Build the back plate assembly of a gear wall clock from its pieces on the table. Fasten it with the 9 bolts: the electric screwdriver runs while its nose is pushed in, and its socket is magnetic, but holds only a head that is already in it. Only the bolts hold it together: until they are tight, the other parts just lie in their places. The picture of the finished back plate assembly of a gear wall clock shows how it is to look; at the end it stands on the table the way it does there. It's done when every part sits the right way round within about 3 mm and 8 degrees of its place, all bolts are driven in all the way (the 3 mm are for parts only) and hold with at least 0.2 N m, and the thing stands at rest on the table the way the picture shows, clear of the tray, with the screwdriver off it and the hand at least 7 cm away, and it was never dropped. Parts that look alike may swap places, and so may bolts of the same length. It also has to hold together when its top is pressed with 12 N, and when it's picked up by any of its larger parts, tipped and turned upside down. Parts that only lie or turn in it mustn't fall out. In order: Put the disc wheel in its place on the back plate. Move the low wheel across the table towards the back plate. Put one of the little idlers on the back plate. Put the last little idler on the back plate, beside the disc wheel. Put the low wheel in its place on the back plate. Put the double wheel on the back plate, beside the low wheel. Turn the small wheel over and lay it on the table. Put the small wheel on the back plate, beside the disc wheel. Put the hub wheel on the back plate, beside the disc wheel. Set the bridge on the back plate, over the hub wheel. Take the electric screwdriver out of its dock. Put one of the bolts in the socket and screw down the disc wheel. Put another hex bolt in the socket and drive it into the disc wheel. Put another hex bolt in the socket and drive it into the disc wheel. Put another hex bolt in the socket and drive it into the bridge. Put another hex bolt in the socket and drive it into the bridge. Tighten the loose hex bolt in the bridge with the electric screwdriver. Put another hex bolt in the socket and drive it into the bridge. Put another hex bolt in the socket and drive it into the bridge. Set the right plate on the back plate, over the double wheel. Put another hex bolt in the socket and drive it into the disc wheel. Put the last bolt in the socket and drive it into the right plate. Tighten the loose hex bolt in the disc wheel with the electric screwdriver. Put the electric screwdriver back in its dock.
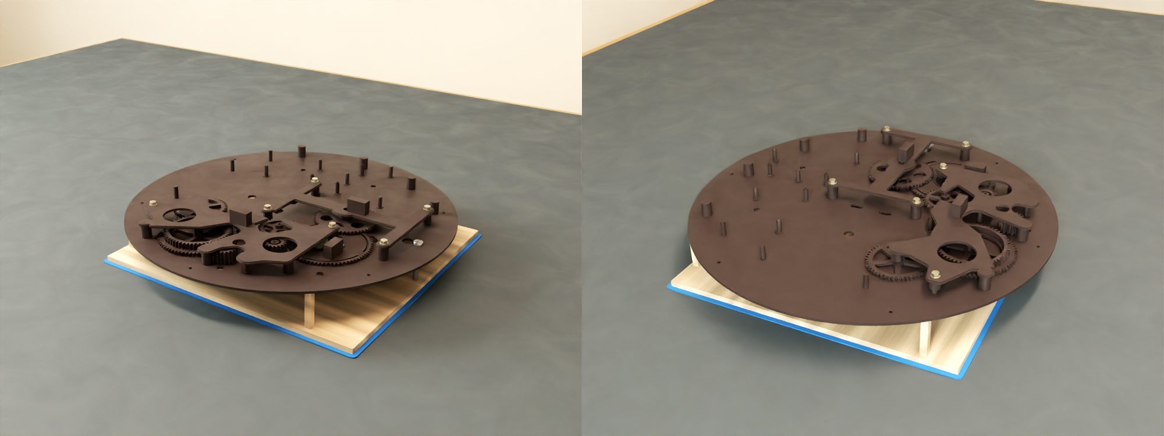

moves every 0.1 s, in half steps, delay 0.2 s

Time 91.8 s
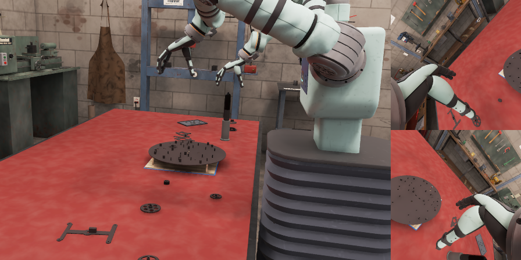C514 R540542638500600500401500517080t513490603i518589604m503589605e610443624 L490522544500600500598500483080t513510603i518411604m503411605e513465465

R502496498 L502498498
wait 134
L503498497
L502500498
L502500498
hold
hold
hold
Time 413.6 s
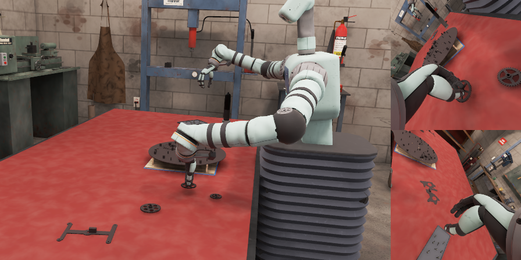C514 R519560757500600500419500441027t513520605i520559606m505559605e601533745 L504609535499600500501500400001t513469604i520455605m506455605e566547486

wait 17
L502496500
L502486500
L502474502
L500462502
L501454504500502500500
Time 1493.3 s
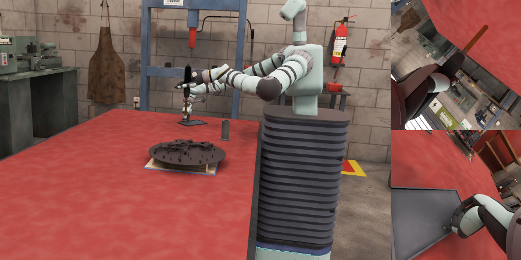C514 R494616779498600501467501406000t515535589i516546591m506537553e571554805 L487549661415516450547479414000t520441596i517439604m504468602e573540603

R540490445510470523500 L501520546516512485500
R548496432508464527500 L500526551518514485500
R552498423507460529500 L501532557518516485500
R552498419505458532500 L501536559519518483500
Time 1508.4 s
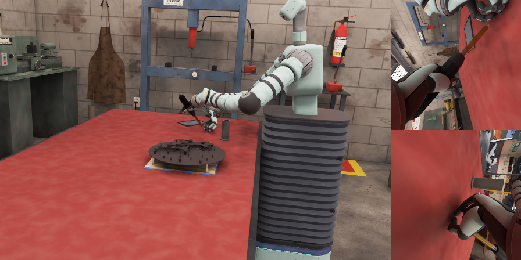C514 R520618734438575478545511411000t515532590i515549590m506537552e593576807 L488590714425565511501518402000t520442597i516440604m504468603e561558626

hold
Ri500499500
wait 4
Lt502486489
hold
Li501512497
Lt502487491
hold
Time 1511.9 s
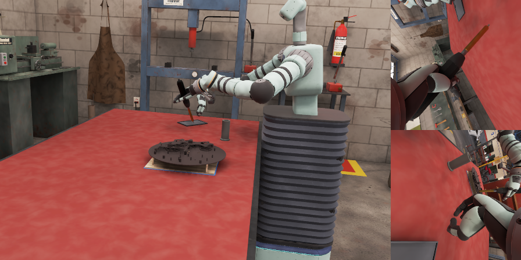C514 R507600755472596496510499400001t515529590i516549592m506536562e578558814 L483568671420552471531495405000t520441596i517439605m504468603e571541605

R466484552502522475500 L500480413481478509500m500502499
R471484543503518479500 L501484419482478511500
R475484536501516484500 L501486421482476511500
R481484531500514486500 L501484421483476509500
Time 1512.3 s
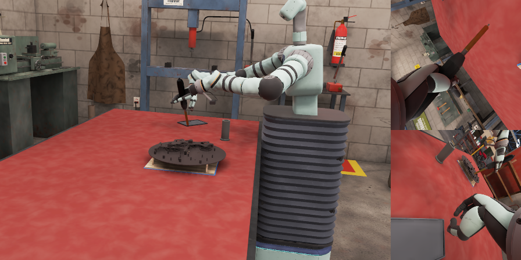C514 R499597767491600500492499400001t515529590i516549592m506536562e572550811 L483565651422540451547486413000t520441596i517439605m504468602e577537600

R486486525500510490500 L499484421483478509500m500501499
R494492515501506496500 L498484423481478509500
L498486427483478509500
L498488436485480508500
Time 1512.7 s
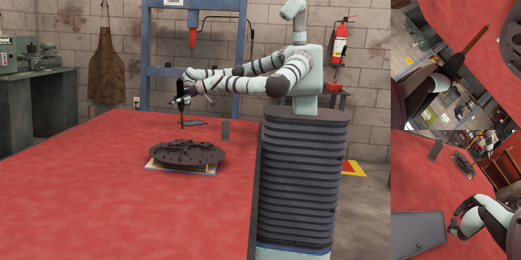C514 R496595772499600500484500401001t515529590i516549592m506536562e568546809 L482562633430527434562479425000t520441596i517439605m504468602e582535597

R504498501500500500500 L497490442487482508500
L497498446491488506500
L496506450
L496512460498498500500
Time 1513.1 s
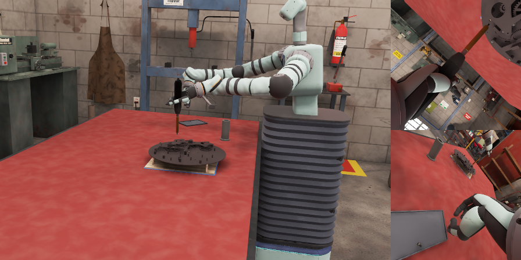C514 R496595772500600500484500401001t515529590i516549592m506536562e568546809 L481561619437517424572476435000t520441596i517439605m504468602e584535595

L497516470
L500516486
L501512496t501488492
L504504501
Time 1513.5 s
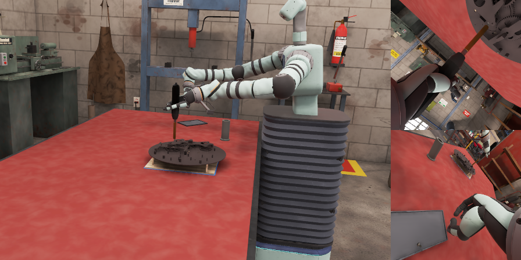C514 R496595772500600500484500401001t515529590i516549592m506536562e568546809 L480565612437516424572475436000t520441596i517439605m504468602e586535595

L504498501t501488491
Lt501486490
hold
hold
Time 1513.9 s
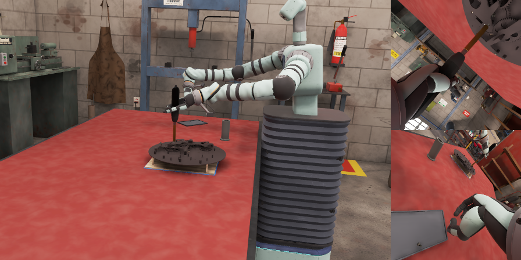C514 R496595772500600500484500401001t515529590i516549592m506536562e568546809 L480566612437516424572475436000t520442597i517440604m504468602e586536595

hold
hold
hold
hold
hold
hold
hold
hold
hold
hold
Lt501486489
Lm500501500
hold
Lt501487490
Lm500502499
Lt501488491
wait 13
Lm500502498
hold
hold
Lm500501500
hold
hold
hold
hold
hold
hold
hold
hold
Lt501488492
hold
hold
Lt501486490
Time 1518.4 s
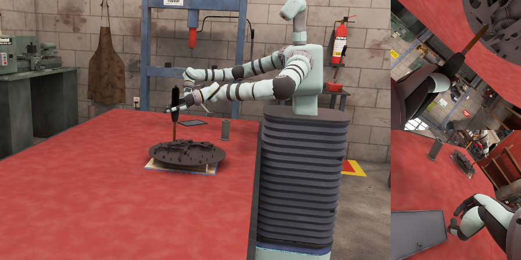C514 R496595772500600500484500401001t515529590i516549592m506536562e568546809 L480566612437516424572475436000t520442597i517440604m504468602e586536595

hold
hold
Lt501486489
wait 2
Lt501487490
Lt501487491
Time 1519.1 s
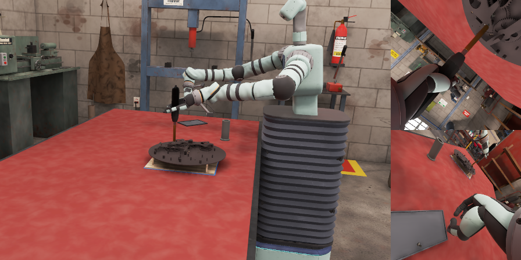C514 R496595772500600500484500401001t515529590i516549592m506536562e568546809 L480566612437516424572475436000t520442597i517439605m504468602e586536595

hold
hold
hold
Lt501486490
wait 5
Lt502486489m500501499
hold
L500496502
L496498501
L494498501t501487491m500501500
hold
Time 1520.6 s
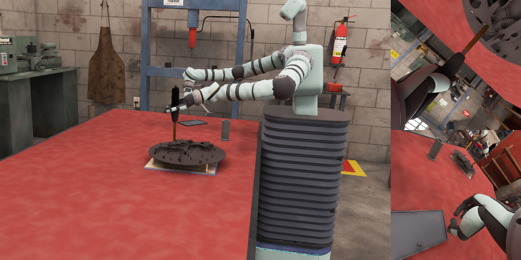C514 R496595772500600500484500401001t515529590i516549592m506536562e568546809 L479566612437516424572475436000t520441596i517439605m504468602e585537595

L501496504
L503498504t501486490m500502499
hold
L504498501
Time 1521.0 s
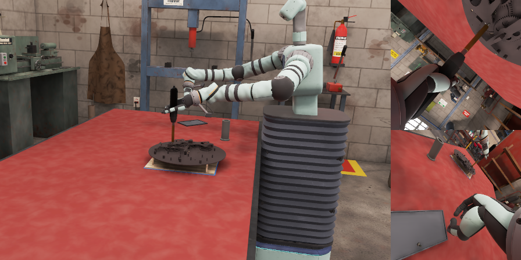C514 R496595772500600500484500401001t515529590i516549592m506536562e568546809 L478567612438516423572475436000t520442597i517440604m504467603e585537596

hold
L503500504t502486489
hold
hold
hold
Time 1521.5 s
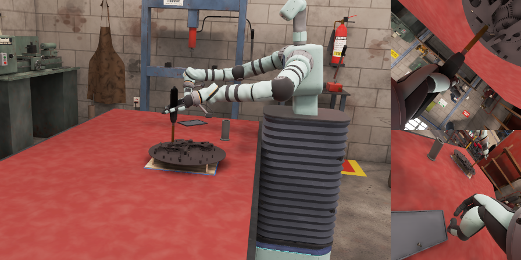C514 R496595772500600500484500401001t515529590i516549592m506536562e568546809 L478567612437516424572475436000t520442597i517439604m504468603e585538596

L502498502500500502500t501487490
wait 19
Lt502487491
hold
hold
Lt502486490
Lt502485489
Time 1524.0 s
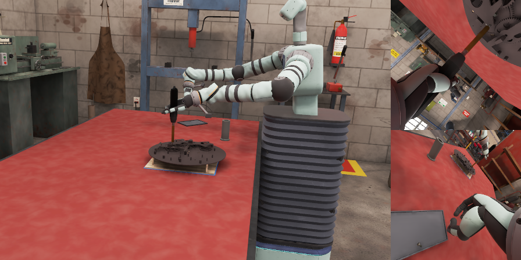C514 R496595772500600500484500401001t515529590i516549592m506536562e568546809 L478567612437516424573476435000t520442597i517440604m504468603e585538596

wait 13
L504494499
L504490499
L502490500500500500500
L502490502
hold
L502494502
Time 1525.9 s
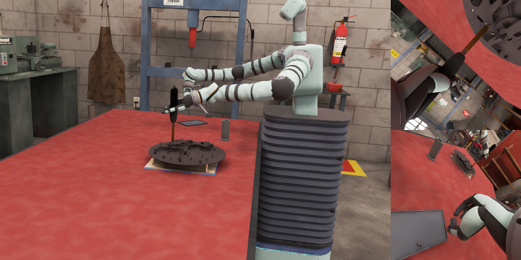C514 R496595772500600500484500401001t515529590i516549592m506536562e568546809 L478567612437516424572476435000t520442597i517440604m504468603e585537596

L502498502
Lt502485488
L504498501
Lt502485489
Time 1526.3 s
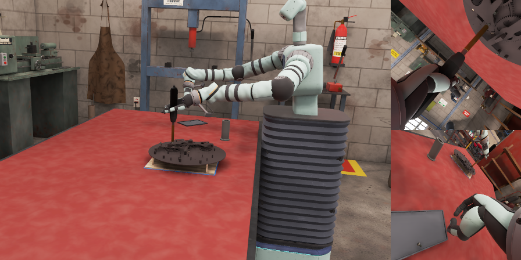C514 R496595772500600500484500401001t515529590i516549592m506536562e568546809 L478567612437516424572476435000t520442597i517440604m504468603e585537596

L502496502t502486490
hold
L502496502t502486489
hold
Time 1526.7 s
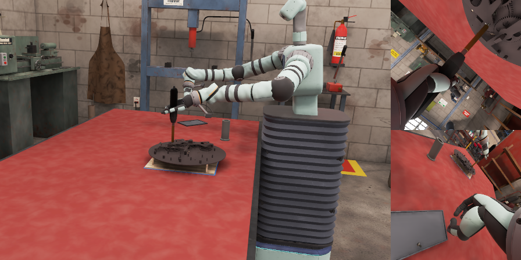C514 R496595772500600500484500401001t515529590i516549592m506536562e568546809 L478567612437516424572476435000t520442597i517439605m504468603e585538596

hold
hold
hold
hold
hold
hold
Lt501487490
hold
hold
hold
hold
hold
hold
Li499513497
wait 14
Lt502487491
hold
Lt502487490m500502498
Lt502486489i501512497
Lm500502499
Lm500501500
Lt502487490
Li500513497
hold
hold
L505498503
L507500503t501487491
hold
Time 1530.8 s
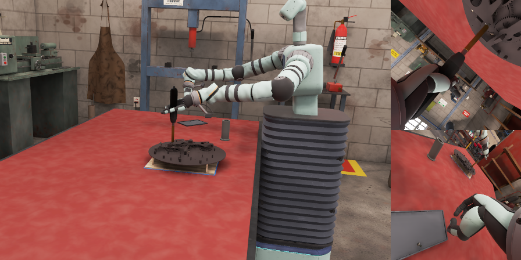C514 R496595772500600500484500401001t515529590i516549592m506536562e568546809 L478567612437516424572476435000t520441596i516439605m504468602e585538596

hold
R502496500 L502502500t502486489
Lt502485489
hold
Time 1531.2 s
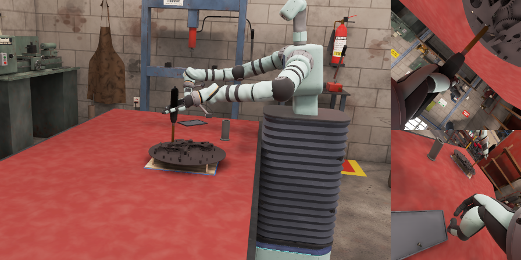C514 R496595772500600500484500401001t515529590i516549592m506536562e568546808 L479568612437516424572476435000t520442597i516440605m504468602e585538596

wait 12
Lm500501500
hold
hold
Lm500502499
Lm500502498
hold
hold
Lm500501500
hold
Lt502485488
hold
hold
Lt502486490
hold
hold
Lt502486489
hold
hold
hold
hold
hold
Lt502487490m500502499
L504496499
L504492499
